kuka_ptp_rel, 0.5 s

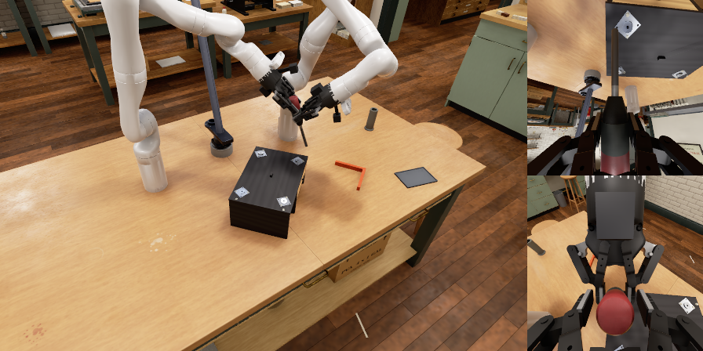R joints 29 9 -46 107 49 34 119, 326 132 362, 50 51 -70, 71 -70 0, 61. L joints -6 23 -11 94 -31 96 -45, 342 147 326, -52 -53 -67, 71 -70 0, 35. Camera 1112 -519 932, -62 42 -66, 54 84 2

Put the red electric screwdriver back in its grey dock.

R: PTP_REL {A1 -6.92, A2 -9.57, A3 -1.14, A4 0.04, A5 -19.70, A6 0.37, A7 11.09}
L: GRIP(25.4)
